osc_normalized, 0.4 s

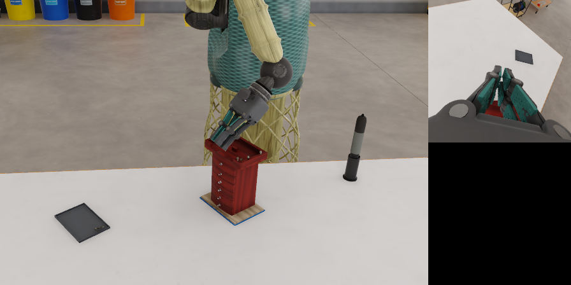R 748 -117 267, 41 -59 -70, -77 -63 7, 6. Base. Camera 1823 -92 854, -87 -4 -49, -6 100 3

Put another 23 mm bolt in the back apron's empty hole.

[-0.194, 0.256, 0.012, -0.372, -0.259, 0.007, 0.99, 0.000, 0.000, 0.000]
